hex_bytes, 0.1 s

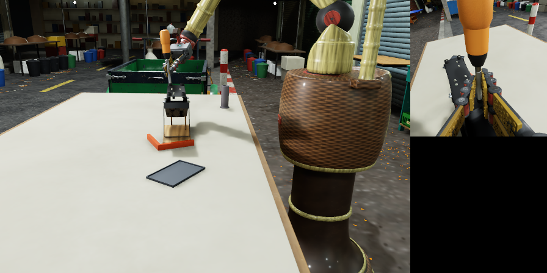R -138 167 1324, -24 40 -89, -95 8 29, 9. Base. Camera 400, 0 31 95, 100 -1 0

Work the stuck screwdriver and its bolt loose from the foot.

8008027FB8BD7FF79EF1F800800800
